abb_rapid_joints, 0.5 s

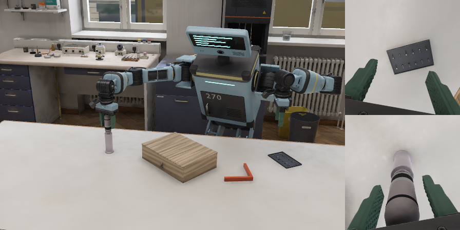R joints 122 43 -83 53 -94 96 14, 642 -438 913, 0 0 -100, -8 -100 0, 56. L joints 153 76 -103 121 -74 101 -24, 398 372 994, -1 0 -100, -94 -34 1, 70. Torso joints 351. Base. Camera 2055 584 1643, -84 -39 -37, -42 91 1
T_ROB_R: MoveAbsJ [121.9,43.1,-83.3,52.5,-93.9,96.4,13.8], vmax, fine, tool0;
T_ROB_R: g_MoveTo 56.4;
T_ROB_L: MoveAbsJ [152.9,75.6,-103.3,121.2,-74.0,101.3,-23.8], vmax, fine, tool0;
T_ROB_L: g_MoveTo 69.7;
Set_torso [350.8];
Set_base [0.0,0.0,0.0];

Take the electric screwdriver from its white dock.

T_ROB_R: MoveAbsJ [122.0,43.2,-83.2,52.6,-93.9,96.5,13.8], vmax, fine, tool0;
T_ROB_R: g_MoveTo 0.0;
T_ROB_L: MoveAbsJ [152.9,75.6,-103.3,121.3,-74.0,101.3,-23.8], vmax, fine, tool0;
